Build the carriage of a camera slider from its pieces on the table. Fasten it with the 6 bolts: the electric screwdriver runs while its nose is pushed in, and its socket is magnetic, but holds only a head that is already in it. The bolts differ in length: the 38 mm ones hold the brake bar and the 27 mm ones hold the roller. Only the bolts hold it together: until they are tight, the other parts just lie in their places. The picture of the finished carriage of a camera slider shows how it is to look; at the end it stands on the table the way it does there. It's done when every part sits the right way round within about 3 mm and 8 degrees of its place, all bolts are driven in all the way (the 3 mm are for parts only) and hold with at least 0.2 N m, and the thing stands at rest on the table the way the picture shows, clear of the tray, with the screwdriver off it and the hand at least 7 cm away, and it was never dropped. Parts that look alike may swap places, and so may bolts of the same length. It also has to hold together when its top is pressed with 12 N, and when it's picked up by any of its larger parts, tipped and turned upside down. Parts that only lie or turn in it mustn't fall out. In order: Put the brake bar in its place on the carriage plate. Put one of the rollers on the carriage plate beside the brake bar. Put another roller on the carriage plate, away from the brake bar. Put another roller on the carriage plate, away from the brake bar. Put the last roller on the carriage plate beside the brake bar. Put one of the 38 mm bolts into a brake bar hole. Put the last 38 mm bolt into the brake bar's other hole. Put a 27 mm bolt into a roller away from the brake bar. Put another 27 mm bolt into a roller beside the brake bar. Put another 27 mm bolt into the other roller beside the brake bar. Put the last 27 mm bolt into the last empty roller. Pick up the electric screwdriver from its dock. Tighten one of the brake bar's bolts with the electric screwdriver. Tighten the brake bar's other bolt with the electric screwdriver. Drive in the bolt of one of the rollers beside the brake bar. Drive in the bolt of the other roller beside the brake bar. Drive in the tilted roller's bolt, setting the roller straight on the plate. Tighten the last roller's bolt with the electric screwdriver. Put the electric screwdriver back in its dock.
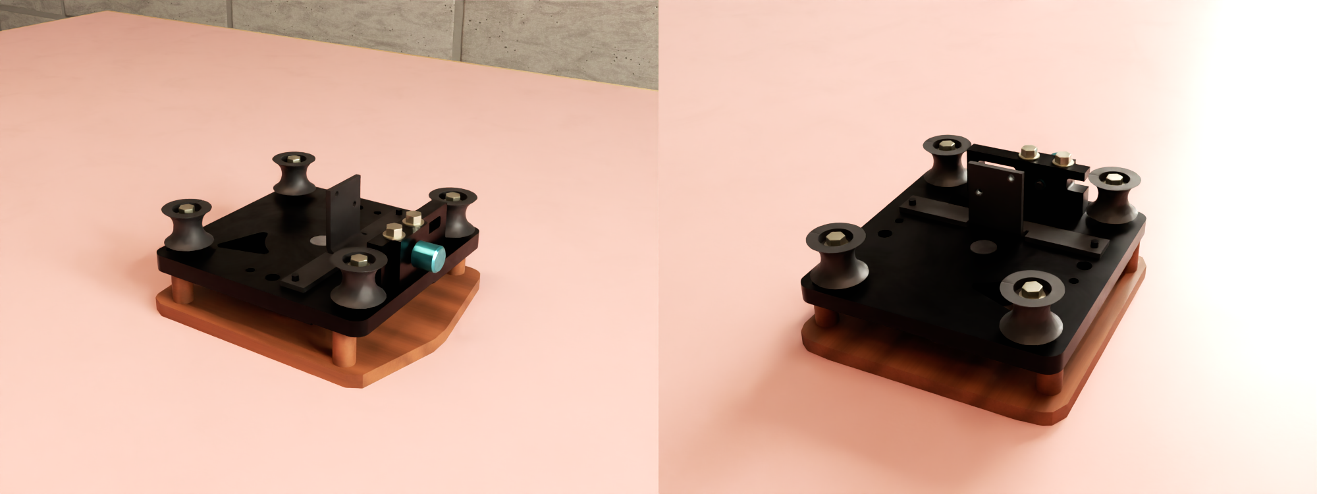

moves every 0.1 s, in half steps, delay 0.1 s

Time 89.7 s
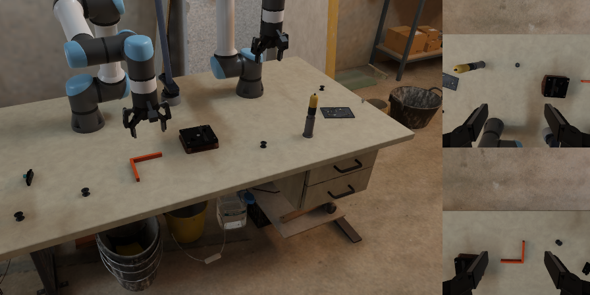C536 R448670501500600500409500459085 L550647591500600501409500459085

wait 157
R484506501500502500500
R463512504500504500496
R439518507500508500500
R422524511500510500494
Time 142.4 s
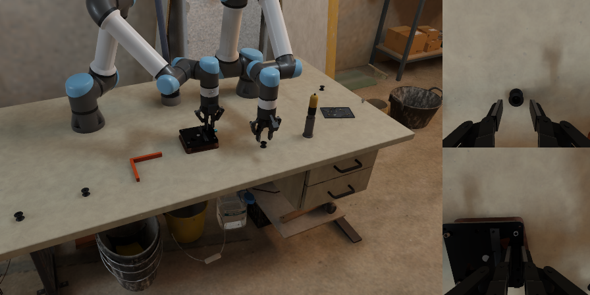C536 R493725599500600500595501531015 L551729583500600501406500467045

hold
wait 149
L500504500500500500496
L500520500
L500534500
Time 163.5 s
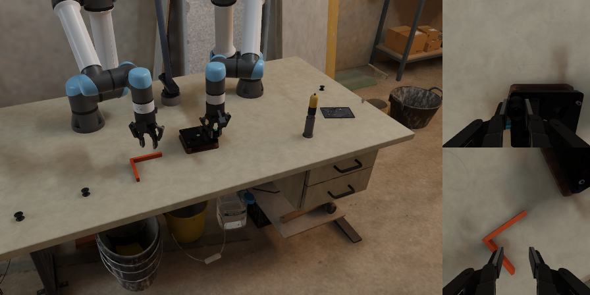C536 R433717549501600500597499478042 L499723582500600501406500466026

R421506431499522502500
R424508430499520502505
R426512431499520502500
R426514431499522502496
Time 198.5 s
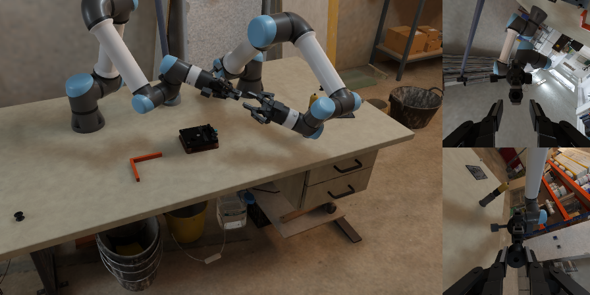C536 R520675577592534482520418446026 L530678574408465518466546418044

L468490507
L468490507
L471492507
L478494507
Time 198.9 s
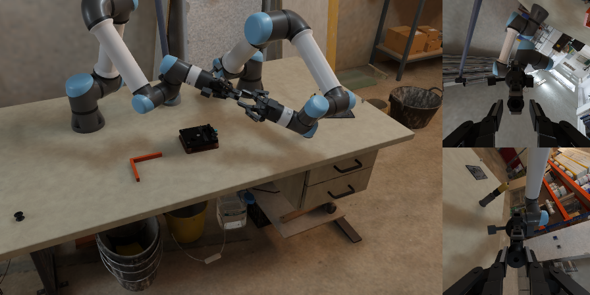C536 R520675577592534482520418446026 L524676575408465518466546418044

L488498504
hold
L500500500
hold
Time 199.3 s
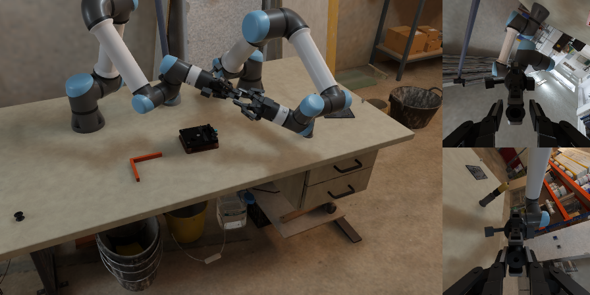C536 R520675577592534482520418446026 L521675576408465518466546418044

hold
L500500500500500500460
L500500500500500500460
L500500500500500500470
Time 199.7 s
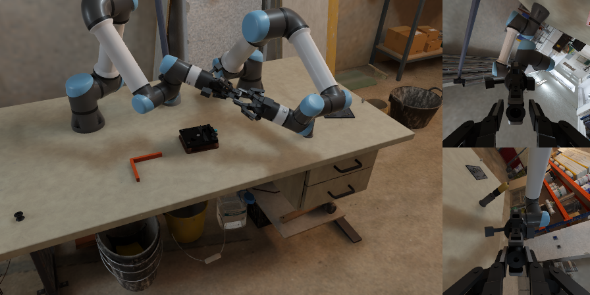C536 R520675577592534482520418446026 L521675576408465518466546418030

hold
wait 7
R500500500500500500517
hold
hold
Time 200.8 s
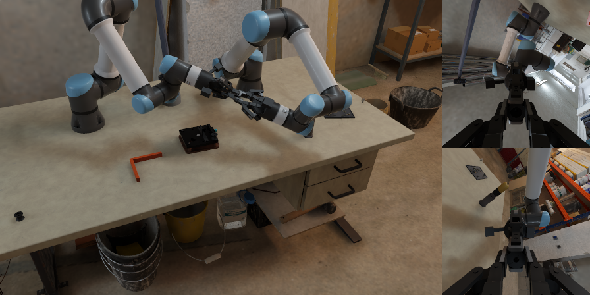C536 R520675577592534482520418446034 L521675576408465518466546418026

hold
hold
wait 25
R488496504 L514506497
R470488508 L532516493498500499500
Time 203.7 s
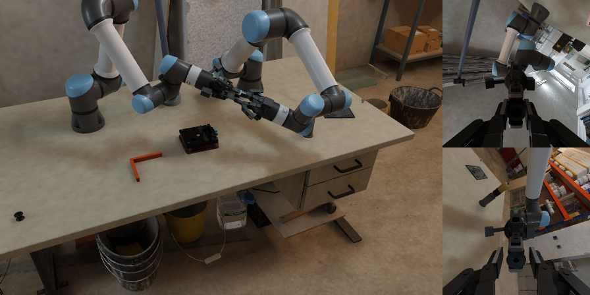C536 R520675577592534482520418446043 L521675576408465518466546418026

R444486503503502502500 L522524493482496490500
R422490490509504504500 L489530495459490479500
R413500474517506507500 L463530497441488469500
R415516458524508512500 L452530499435490464500
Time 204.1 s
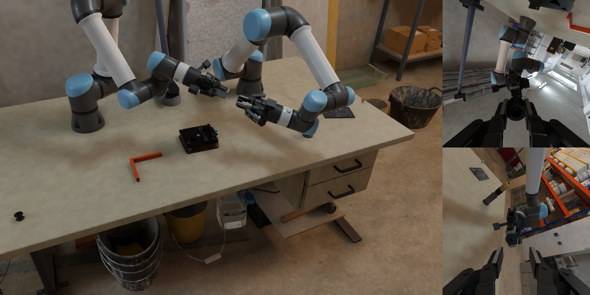C536 R504673575591538481520422440043 L521682575404482520476526407026

R416524449527510514500 L451530500431496462500
R414528445529512515500 L451530500431500462500
R414528448529512515500 L452530499434504462500
R413528447529514515500 L452528499434510462500
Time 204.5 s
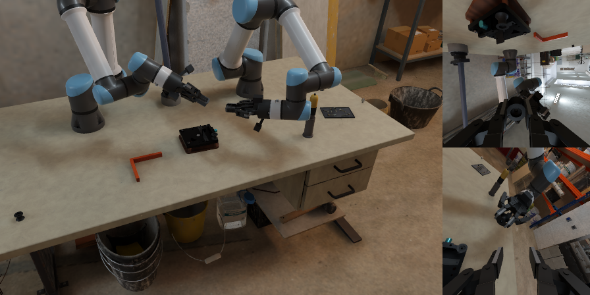C536 R488677565586548483521436426043 L512689575403513521478488403026

R414528445527516514500 L452528499434516462500
R414528445526516515500 L452530496435520460500
R413530447526516515500 L451532497438524459500
R414530448526518515500 L453532501440530461500
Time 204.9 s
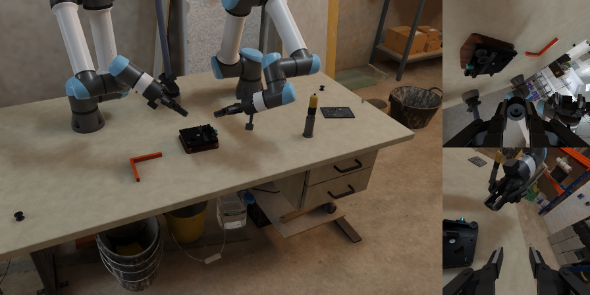C536 R469683554579559485517454413043 L501696574414548519457453423026

R414528448525518517500 L453530501444534461500
R414524448525518517500 L453530501447538461500
R416524449523520516500 L454532500450542460500
R414526448523522516500 L455532498454546458500
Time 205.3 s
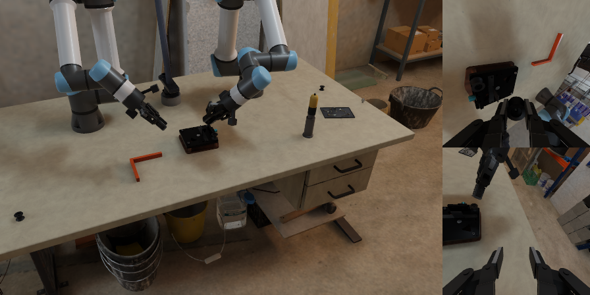C536 R450689542571569487509473404043 L491702574436576514426445462026

R414528448523522516500 L455532498459550457500
R414524445520522516500 L454530500464552458500
R417522445520522516500 L454532500469554457500
R416524446520522516500 L454534500473556455500
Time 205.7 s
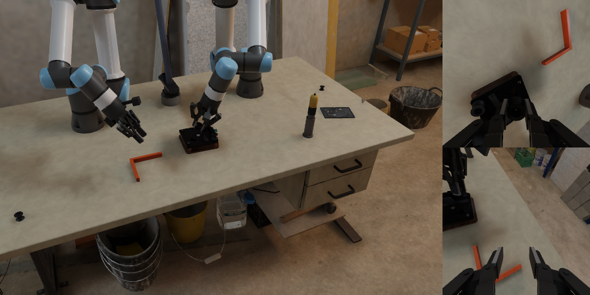C536 R431695531561578488495489401043 L481709574467594508407466510026

R416526449519522518500 L457540499481554457500
R414526445519524518500 L460552499486550461500
R412526444517524517500 L473554501491534472500
R408528446516524516500 L487546501495516487500
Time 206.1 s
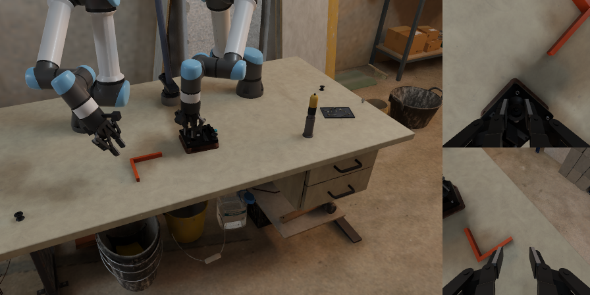C536 R410701518548587491476503403043 L472720573499600501413498550026

R411526450516526516500 L497528501
R412526448515526517500
R412526444514526519500
R414526445513526516500 L502500501501500498500
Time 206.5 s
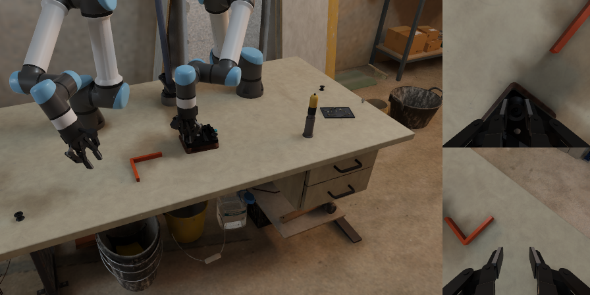C536 R393706509538592493460510409043 L471724573500600500414500552026

R413526447513526516500
R413524447512526518500
R413524447509528518500
R414528448509528518500
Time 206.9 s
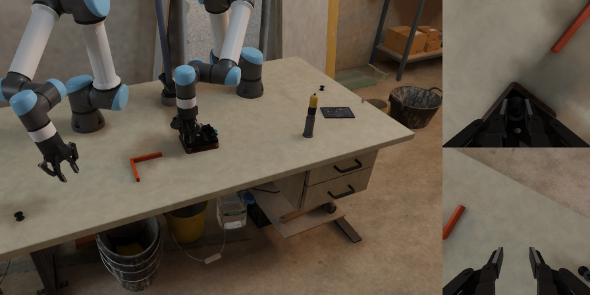C536 R374712497526596496441513420043 L472724574501600501414500552026

R414528448509526518500
R413526447506528519500
R411526446505528518500
R414528445505528518500
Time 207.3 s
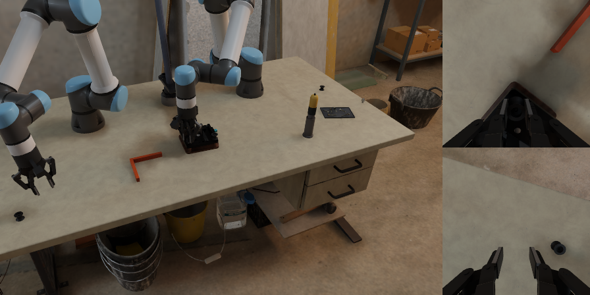C536 R355717486513599498425509435043 L472724574501600501414500552026

R420532450505526518500
R427536454503524517500
R450538467501516513500
R474538482500508507500
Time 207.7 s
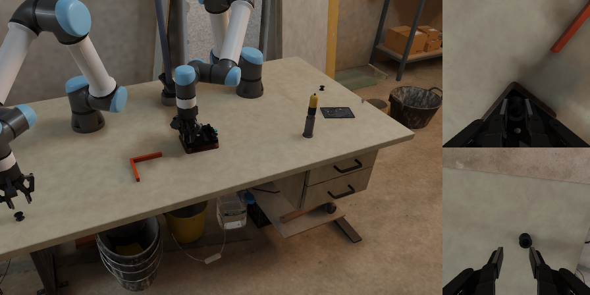C536 R338726475501600501413502451043 L472724574501600501414500552026

R492528494
hold
hold
R501500498
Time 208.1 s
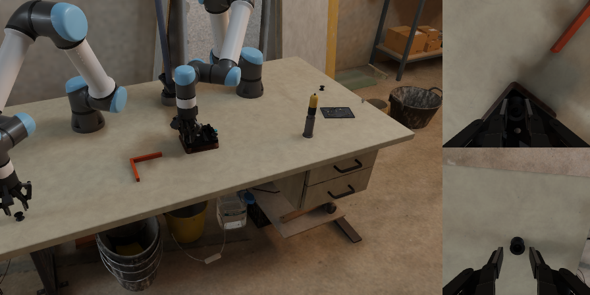C536 R337729475500600501413501452043 L472724574501600501414500552026

hold
hold
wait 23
L500502500
L500504500
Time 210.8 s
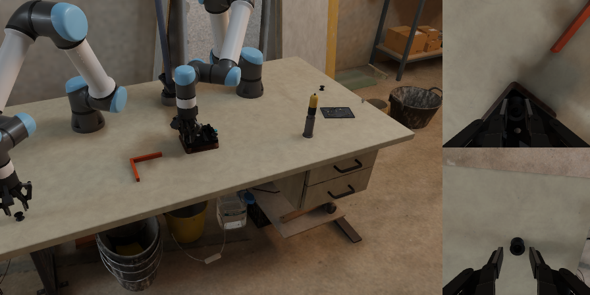C536 R337729475500600501413500452043 L472724574501600501414500552026

L500506500
L498508499
L499508497
hold
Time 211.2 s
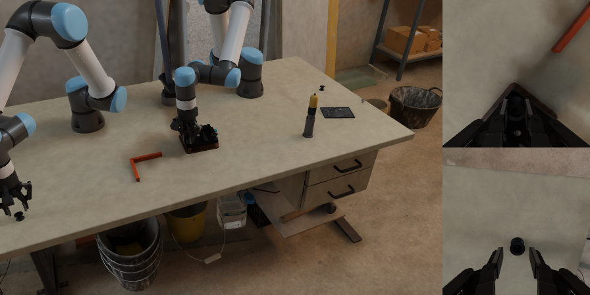C536 R337729475500600501413500452043 L471725573501600501414500552026

hold
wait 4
L499504502
L499506502
L500508500
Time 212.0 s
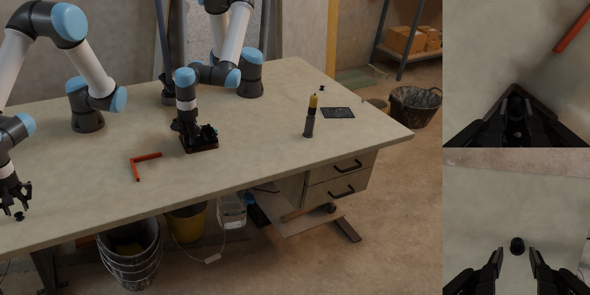C536 R337729475500600501413500452043 L471726573501600501414500552026

L501508498
L503510499
L502510501
hold
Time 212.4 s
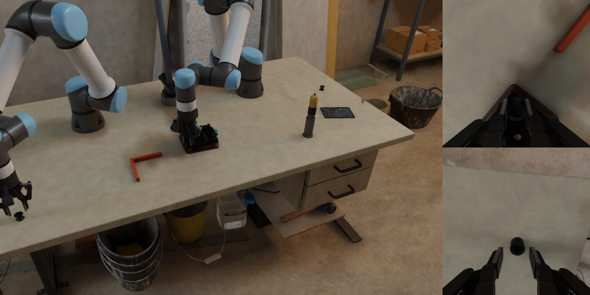C536 R337729475500600501413500451043 L472727573501600501414500552026

hold
L501508503
hold
L498508503
hold
L497510501
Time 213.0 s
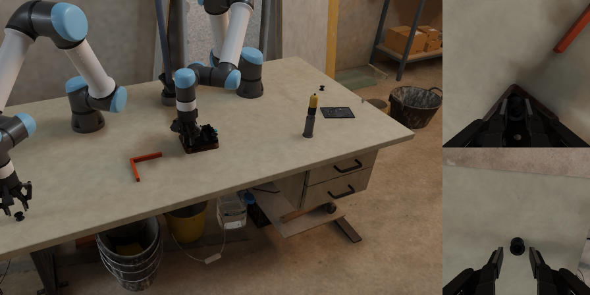C536 R337729475500600501413500452043 L471727573501600500414501551026

L498510499
hold
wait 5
L498508499500500500514
L500504500500500500511
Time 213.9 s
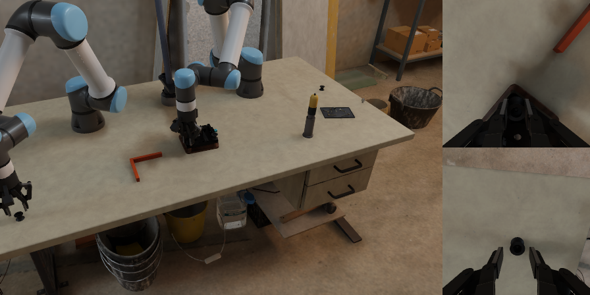C536 R337729475500600501413500452043 L471727573501600501414500552026

L500502500
hold
hold
hold
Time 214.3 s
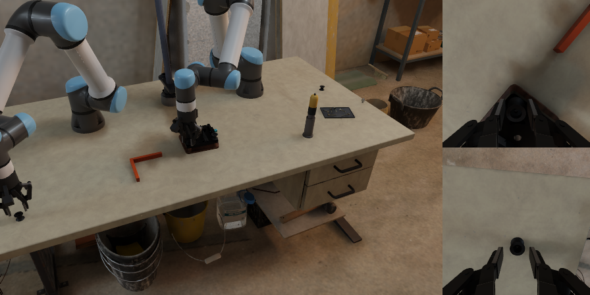C536 R337729475500600501413500452043 L471727573501600501414500552037

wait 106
R497506501500500500497
R494520501
R495534504
R498536503
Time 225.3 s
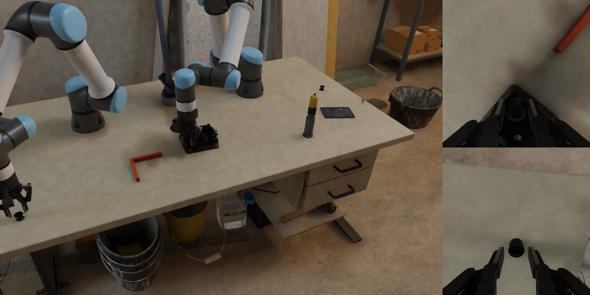C536 R336733475500600501413500452040 L471727573501600501414500552037

R500526500
R501512498
hold
R500500500
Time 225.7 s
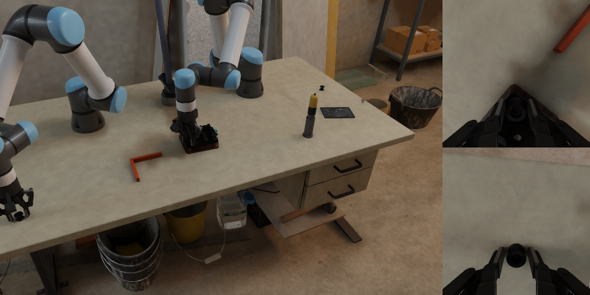C536 R336737475500600501413500452040 L471727573501600501414500552037

hold
hold
R500500500500500500460
hold
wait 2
